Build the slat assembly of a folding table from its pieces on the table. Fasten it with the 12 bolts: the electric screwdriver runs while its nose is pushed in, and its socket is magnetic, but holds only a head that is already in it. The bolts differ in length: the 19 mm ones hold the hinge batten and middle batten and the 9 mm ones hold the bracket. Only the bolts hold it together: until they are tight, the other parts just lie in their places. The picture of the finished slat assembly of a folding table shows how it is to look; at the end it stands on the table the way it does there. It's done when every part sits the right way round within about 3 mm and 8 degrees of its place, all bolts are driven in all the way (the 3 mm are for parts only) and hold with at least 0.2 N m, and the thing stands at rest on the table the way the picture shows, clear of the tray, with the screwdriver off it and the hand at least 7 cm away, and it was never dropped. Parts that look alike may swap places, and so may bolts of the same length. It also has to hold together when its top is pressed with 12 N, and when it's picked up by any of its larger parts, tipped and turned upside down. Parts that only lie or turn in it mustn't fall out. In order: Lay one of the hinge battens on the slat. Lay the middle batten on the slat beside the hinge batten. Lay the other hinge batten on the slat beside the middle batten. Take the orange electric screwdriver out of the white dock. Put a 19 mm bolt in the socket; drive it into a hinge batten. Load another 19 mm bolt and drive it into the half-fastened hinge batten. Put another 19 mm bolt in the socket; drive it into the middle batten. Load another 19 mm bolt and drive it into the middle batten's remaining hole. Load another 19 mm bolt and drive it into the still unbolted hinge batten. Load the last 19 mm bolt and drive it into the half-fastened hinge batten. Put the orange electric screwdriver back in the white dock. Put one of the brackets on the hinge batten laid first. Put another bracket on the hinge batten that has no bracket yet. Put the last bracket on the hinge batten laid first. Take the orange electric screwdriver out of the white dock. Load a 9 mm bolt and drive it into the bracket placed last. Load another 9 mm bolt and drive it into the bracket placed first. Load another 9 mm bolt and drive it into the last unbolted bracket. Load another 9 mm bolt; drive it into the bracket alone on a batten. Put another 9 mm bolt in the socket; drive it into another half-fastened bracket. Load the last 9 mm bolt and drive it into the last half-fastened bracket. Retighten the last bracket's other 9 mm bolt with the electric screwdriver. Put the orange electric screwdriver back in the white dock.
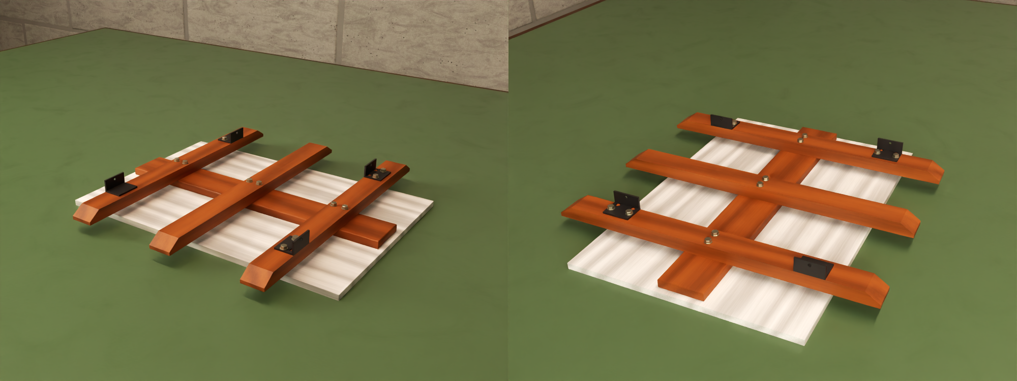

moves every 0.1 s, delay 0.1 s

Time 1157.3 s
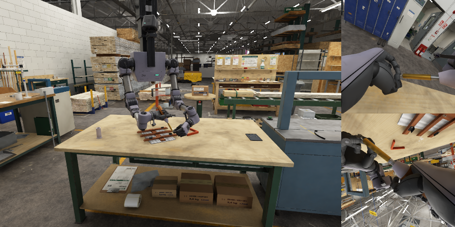C515 R500585593591459509517557580000t535562604i521537569m505536569r489531564l475529562e417579639 L502619575410543493490495599000t515457608i521449609m505456564r488458557l472460552e512579675

Ri500510488m501510489r500511488l499511484
Ri500509488m501510489r500511488l499511484 Lt501497499
Ri500509488m501510489r500511488l499511484
Ri500510488m501510489r500511488l499511484
Ri500510488m501510490r500512488l499511484 Li500503498
Ri500510488m501510490r500512488l499511484 Lt501496498
Ri500510488m501510490r500511488l499511484
Ri500509488m501510489r500511488l499511484
Ri500509488m501510489r500511488l499511484
Ri500509488m501510489r500511488l499511484
Ri500510488m501510489r500511488l499511484
Ri500510488m501510490r500512488l499511484
Ri500510488m501510490r500512488l499511484
Ri500510488m501510490r500511488l499511484
Ri500509488m501510489r500511488l499511484
Ri500509488m501510489r500511488l499511484
Ri500510488m501510489r500511488l499511484
Ri500510488m501510490r500511488l499511484
Ri500510488m501510490r500511488l499511484
Ri500510488m501510490r500511488l499511484
Ri500509488m501510489r500511488l499511484
Ri500509488m501510489r500511488l499511484
Ri500510488m501510489r500511488l499511484
Ri500510488m501510489r500512488l499511484
Ri500510488m501510490r500512488l499511484
Ri500510488m501510490r500511488l499511484
Ri500510488m501510490r500511488l499511484
Ri500509488m501510489r500511488l499511484
Ri500509488m501510489r500511488l499511484
Ri500510488m501510489r500511488l499511484
Ri500510488m501510490r500512488l499511484
Ri500510488m501510490r500512488l499511484
Ri500510488m501510490r500511488l499511484
Ri500510488m501510489r500511488l499511484
Ri500509488m501510489r500511488l499511484
Ri500509488m501510489r500511488l499511484 Lt501498499m500500501r500500501l500500501
Ri500510488m501510489r500512488l499511484 Lt501502499i500499499m500501504r500501503l500501503
Ri500510488m501510490r500512488l499511484 Lt501507500i501494500m500501507r500501505l500501505
Ri500510488m501510490r500511488l499511484 Lt501508501i501492501m500501508r500501505l500501505
Ri500510488m501510490r500511488l499511484 Lt500507501m500500506r500501505l500501505
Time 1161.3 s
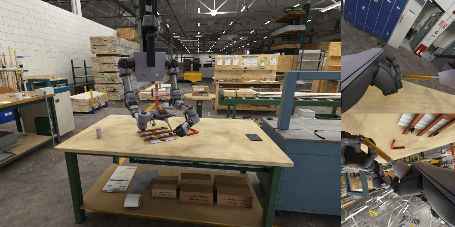C515 R500585593591459509517557580000t535562604i521537569m505536569r489531564l475529562e417579639 L502619575410543493490495599000t516461607i521446609m505457570r488459561l473461556e512579675

Ri500510488m501510489r500511488l499511484 Lr500501504
Ri500510488m501510489r500511488l499511484 Lr500501503
Ri500509488m501510489r500511488l499511483
R498495503i500510488m501510489r500511488l499511483 L506500500501499500500
R491486509i500510488m501510490r500512488l499511484 L518500502503499500500
R483486514504503503500i500510488m501510490r500512488l499511484 L531499508508497500500
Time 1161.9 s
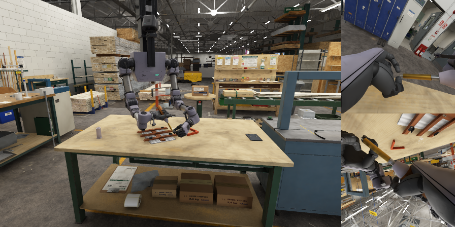C515 R499584593591459509517557580000t535562604i521537569m505535569r489531564l475529562e417579640 L502619575410542493490495599002t516466608i522442610m505457574r489460566l473462559e512579675

R475498517512508508500i500510488m501510490r500512488l499511484 L540498516515495500500
R470511518519512512500i500510488m501510490r500512488l499511484 L543499524519493500500
R469518517522514514500i500510488m501510490r500512488l499511484 L546501529520492500500
R470519514522516514500i500510488m501510489r500512488l499511484 L548502529520491500500
R473519512522516514500i500510488m501510489r500512488l499511484 L547501527520491499500
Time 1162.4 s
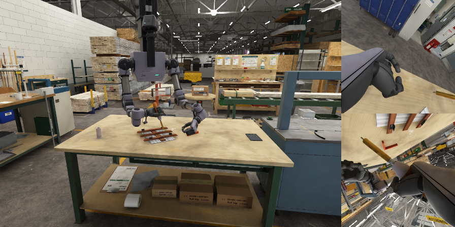C515 R487586600596474488522541588000t535562604i521537569m505536569r489531564l475529562e405584656 L522619584410544495481470594002t516466608i522442610m505457574r489460566l473462559e523579681

R474519512522515514500i500510488m501510489r500512488l499511484 L545500527520491499500
R474522512522515514500i500510488m501510490r500512488l499511484 L545500527519490499500
R479525511518513511500i500510488m501510490r500512488l499511484 L545500528518489498500
R488528507510507506500i500510488m501510490r500512488l499511484 L546498528518488498500
R496524502503503503500i500510488m501510490r500512488l499511484 L547498529518488498500
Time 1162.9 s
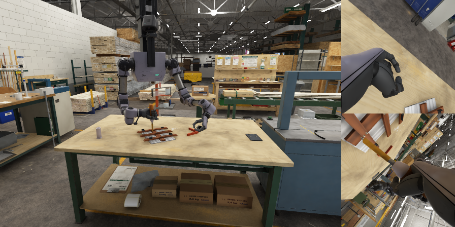C515 R474598605591507459540515590000t535562604i521537569m505536569r489531564l475529562e390584673 L545619599412547494465442573002t516466608i522442610m505457574r489460566l473462559e536577690

R501514499i500510488m501510489r500512488l499511484 L547500530517487497500
R501504500500500501500i500510488m501510489r500512488l499511484 L545501531516486497500
Ri500510488m501510489r500512488l499511484 L543502533516486497500
R500499500i500510488m501510490r500512488l499511484 L543500532516486496500
Ri500510488m501510490r500512488l499511484 L543500531516485495500
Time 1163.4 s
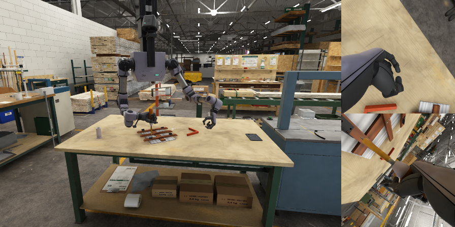C515 R473605606590509457542513590000t535562604i521537569m505535569r489531564l475529562e390584674 L569620615416553488448426542002t516466608i522442610m505457574r489460566l473462559e549571699

Ri500510488m501510490r500512488l499511484 L543500531515484495500
Ri500510488m501510490r500512488l499511484 L543500533515484495500
Ri500510488m501510490r500512488l499511484 L542499533514484494500
Ri500510488m501510489r500511488l499511484 L542498533514483494500
Ri500510488m501510489r500511488l499511484 L542498533513483493500t500499500
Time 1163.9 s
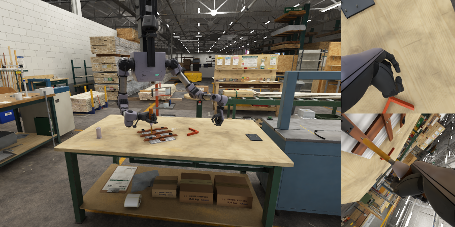C515 R473605605590510457542513590000t535562604i521537569m505536569r489531564l475529562e390584674 L591620631425563481435424505002t516466608i522442610m505457574r489460566l473462559e558565707

Ri500510488m501510489r500512488l499511484 L541498532513483492500
Ri500510488m501510490r500512488l499511484 L541497532512483492500
Ri500510488m501510490r500512488l499511484 L541496533512482492500
Ri500510488m501510490r500512488l499511484 L540494533512481491500
Ri500510488m501510490r500512488l499511484 L539490533511481489500
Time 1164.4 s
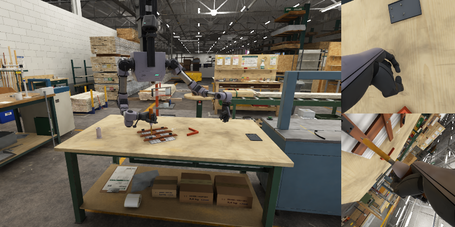C515 R473605605590509457542513590000t535562604i521537569m505536569r489531564l475529562e390584674 L613619648441577476430436468001t516465608i522442610m505457574r489460566l473462559e565558711

Ri500510488m501510490r500511488l499511484 L538487532510482489500
Ri500510488m501510489r500511488l499511484 L538485532510482489500
Ri500510488m501510489r500512488l499511484 L537481531509482489500
Ri500510488m501510489r500512488l499511484 L535476529508482488500
Ri500510488m501510490r500512488l499511484 L533472529508482487500
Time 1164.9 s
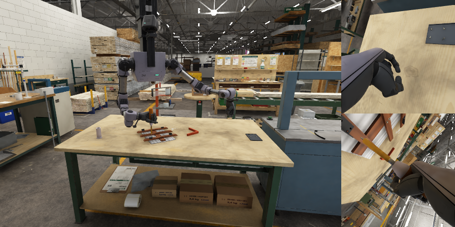C515 R473605605590509457542513590000t535562604i521537569m505535569r489531564l475529562e390584674 L633612665464590475436457436001t516465608i522442610m505457574r489460566l473462559e570552714

Ri500510488m501510490r500512488l499511484 L531470528508483487500
Ri500510488m501510490r500512488l499511484 L530468528507483487500
Ri500510488m501510490r500511488l499511484 L529467528506484487500
Ri500510488m501510489r500511488l499511484 L528467529506484486500
Ri500510488m501510489r500512488l499511484 L526469528505483486500
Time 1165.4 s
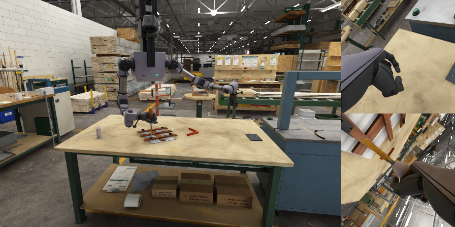C515 R473605605590509457542513590000t535562604i521537569m505536569r489531564l475529562e390584674 L650597680493598480452479415001t516465608i522442610m505457574r489460566l473462559e575544719

Ri500510488m501510489r500512488l499511484 L520483523504486488500
R500499500501500501500i500510488m501510490r500512488l499511484 L511507513
Ri500510488m501510490r500512488l499511484 L504521505502498498500
Ri500510488m501510490r500512488l499511484 L500516500
Ri500510488m501510490r500511488l499511484 L500505499
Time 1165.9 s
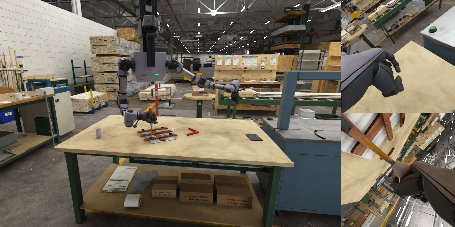C515 R473605606590510457542513590000t535562604i521537569m505536569r489531564l475529562e390584674 L659593690511598487467491406001t516465608i522442610m505457574r489460566l473462559e576543718

Ri500510488m501510490r500511488l499511484 L501500500500500499500
Ri500510488m501510489r500512488l499511484
Ri500510488m501510489r500512488l499511484 L499500499
Ri500510488m501510489r500512488l499511484
Ri500510488m501510490r500512488l499511484
